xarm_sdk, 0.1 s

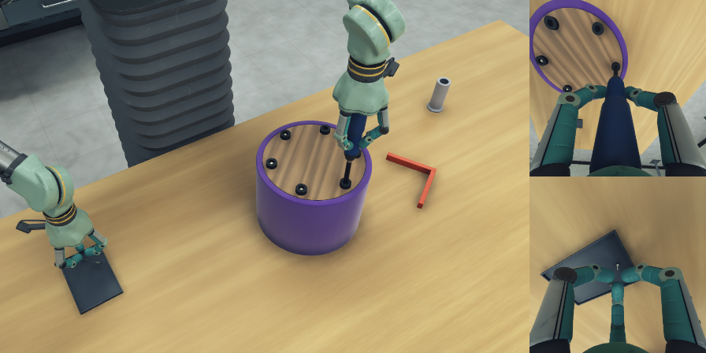R 425 -389 27, 0 0 -100, -54 84 0, 11, tips 0 -14 133, 12 7 133, -11 6 132. L 664 134 328, 4 -2 -100, 71 70 1, 21, tips 0 18 146, 20 -14 146, -11 -6 145. Base. Camera 1130 -341 973, -56 34 -76, 51 86 0
right.set_servo_cartesian([425.2, -389.3, 27.0, 179.8, 0.2, -147.1])
right.set_gripper_position(67)
right.move_thumb(0.0, -13.5, 132.6)
right.move_index(12.3, 7.1, 132.5)
right.move_middle(-11.4, 6.5, 132.1)
left.set_servo_cartesian([663.7, 134.0, 328.5, 179.3, 2.5, 134.7])
left.set_gripper_position(123)
left.move_thumb(0.0, 18.4, 146.1)
left.move_index(19.5, -13.7, 146.5)
left.move_middle(-11.5, -5.5, 145.0)
base.move(0.0, 0.0, 0.0)

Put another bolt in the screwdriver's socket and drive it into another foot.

right.set_servo_cartesian([426.5, -389.0, 26.3, 179.8, 0.0, -147.1])
right.set_gripper_position(68)
right.move_thumb(0.0, -13.6, 132.7)
right.move_index(11.6, 7.3, 132.4)
right.move_middle(-11.6, 6.5, 132.1)
left.set_servo_cartesian([663.2, 135.1, 305.7, 179.9, 2.4, 134.7])
left.set_gripper_position(34)
left.move_thumb(2.0, -6.5, 132.1)
left.move_index(-11.0, 6.0, 125.6)
left.move_middle(15.5, 8.9, 124.3)
